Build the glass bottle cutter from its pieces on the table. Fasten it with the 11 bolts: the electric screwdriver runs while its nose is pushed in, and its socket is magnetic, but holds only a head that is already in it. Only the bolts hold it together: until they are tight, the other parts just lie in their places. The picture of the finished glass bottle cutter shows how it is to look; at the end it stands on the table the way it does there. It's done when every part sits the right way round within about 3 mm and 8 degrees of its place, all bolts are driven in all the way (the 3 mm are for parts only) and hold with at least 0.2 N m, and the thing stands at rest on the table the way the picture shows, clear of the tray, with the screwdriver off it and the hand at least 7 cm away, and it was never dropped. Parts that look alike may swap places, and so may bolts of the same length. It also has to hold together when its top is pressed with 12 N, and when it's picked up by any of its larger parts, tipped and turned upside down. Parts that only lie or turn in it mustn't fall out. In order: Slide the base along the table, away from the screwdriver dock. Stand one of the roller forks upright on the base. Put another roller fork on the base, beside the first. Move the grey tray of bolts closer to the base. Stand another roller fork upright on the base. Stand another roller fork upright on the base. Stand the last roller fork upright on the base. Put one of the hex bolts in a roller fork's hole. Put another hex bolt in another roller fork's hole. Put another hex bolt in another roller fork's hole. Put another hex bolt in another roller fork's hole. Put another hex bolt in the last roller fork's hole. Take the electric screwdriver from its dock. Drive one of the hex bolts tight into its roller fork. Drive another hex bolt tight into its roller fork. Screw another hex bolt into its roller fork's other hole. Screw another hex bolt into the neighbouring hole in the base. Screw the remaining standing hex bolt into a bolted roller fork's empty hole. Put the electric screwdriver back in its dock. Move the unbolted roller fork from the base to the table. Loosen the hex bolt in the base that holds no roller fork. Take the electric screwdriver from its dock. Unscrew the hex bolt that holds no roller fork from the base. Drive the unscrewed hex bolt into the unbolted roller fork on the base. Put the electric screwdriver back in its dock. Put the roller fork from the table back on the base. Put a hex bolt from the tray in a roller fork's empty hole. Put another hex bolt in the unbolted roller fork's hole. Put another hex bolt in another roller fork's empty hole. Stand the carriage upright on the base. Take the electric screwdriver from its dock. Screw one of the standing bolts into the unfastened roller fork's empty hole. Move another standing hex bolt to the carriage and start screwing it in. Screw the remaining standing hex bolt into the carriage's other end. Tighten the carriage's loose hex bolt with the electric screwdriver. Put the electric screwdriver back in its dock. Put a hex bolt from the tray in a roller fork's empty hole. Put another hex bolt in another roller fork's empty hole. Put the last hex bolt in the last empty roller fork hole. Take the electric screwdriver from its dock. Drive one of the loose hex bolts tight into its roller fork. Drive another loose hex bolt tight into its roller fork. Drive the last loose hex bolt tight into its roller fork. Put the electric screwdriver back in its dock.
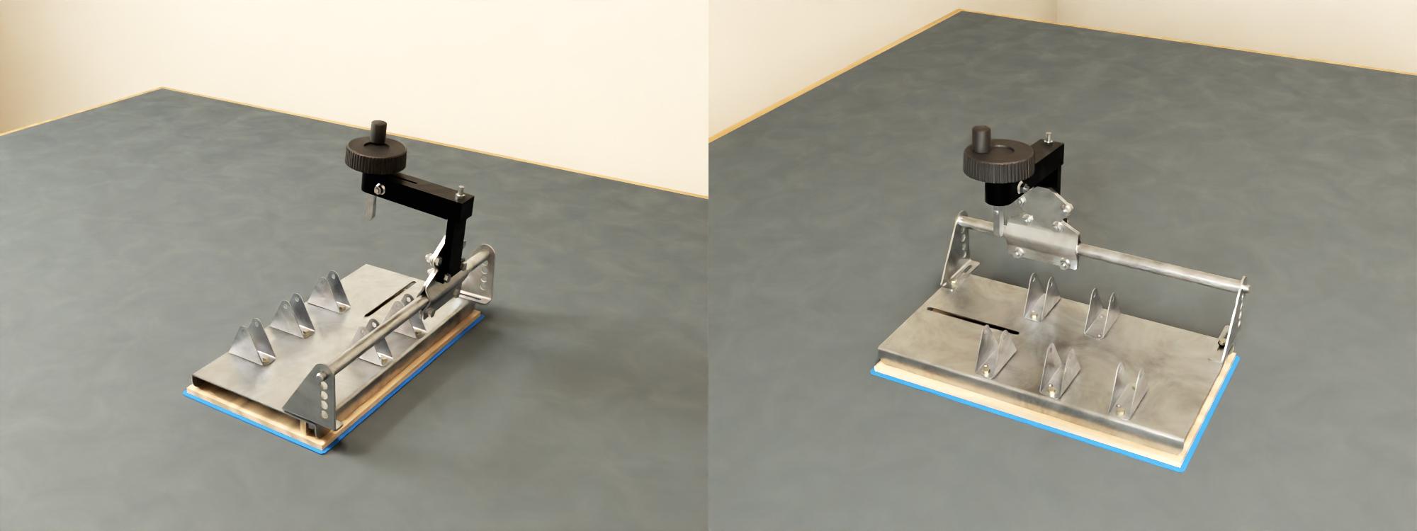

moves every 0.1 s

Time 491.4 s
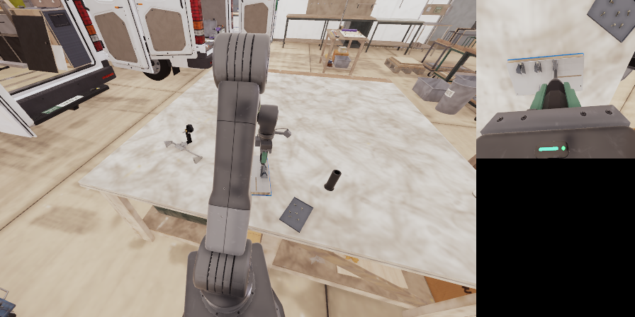C543 R529649406500600500495500400032e501528344

R500499500
R500499500
hold
hold
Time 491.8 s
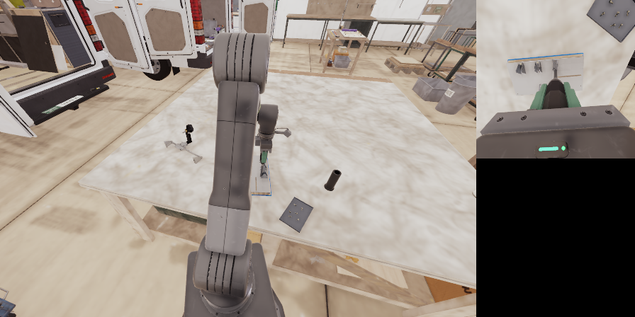C543 R529649406500600499495499400032e501528344

hold
hold
hold
hold
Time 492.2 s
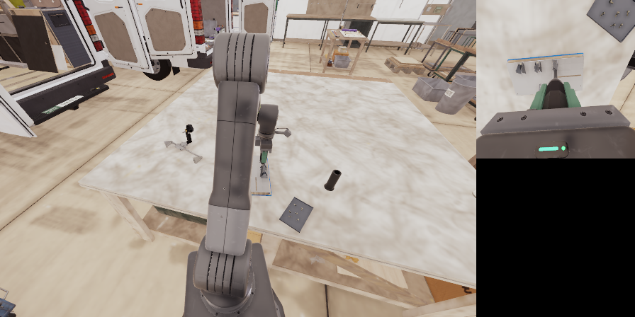C543 R529649406500600499495499400032e501528344

hold
hold
hold
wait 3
R500501500
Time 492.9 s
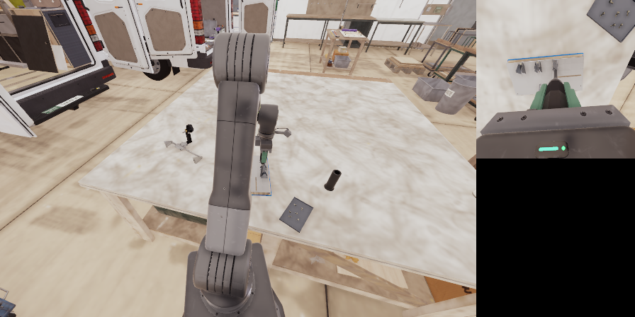C543 R529649406500600499495499400032e501528344

R500502499
R500503499
R500503500
R500504500
